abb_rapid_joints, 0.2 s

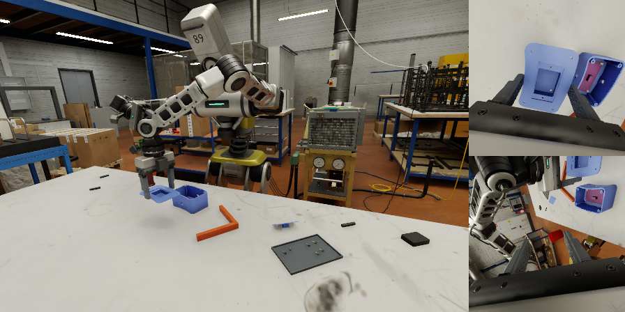R joints 63 83 -57 128 -36 54 -151, 323 -141 293, 1 91 -42, 0 -42 -91, 60. L joints 111 -4 -129 77 -55 59 -39, 458 -30 111, 0 0 -100, -98 21 0, 80. Torso joints 369. Base. Camera 934 491 406, -86 -44 -28, -44 90 -5
T_ROB_R: MoveAbsJ [62.7,82.8,-57.2,128.1,-36.3,54.1,-150.7], vmax, fine, tool0;
T_ROB_R: g_MoveTo 60.0;
T_ROB_L: MoveAbsJ [111.2,-3.6,-129.4,77.4,-55.5,58.9,-38.7], vmax, fine, tool0;
T_ROB_L: g_MoveTo 80.2;
Set_torso [369.2];
Set_base [0.0,0.0,0.0];

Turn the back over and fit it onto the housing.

T_ROB_R: MoveAbsJ [62.7,82.8,-57.2,128.0,-36.2,54.1,-150.8], vmax, fine, tool0;
T_ROB_L: MoveAbsJ [111.5,-3.5,-129.4,78.0,-55.6,58.6,-38.3], vmax, fine, tool0;
T_ROB_L: g_MoveTo 70.2;
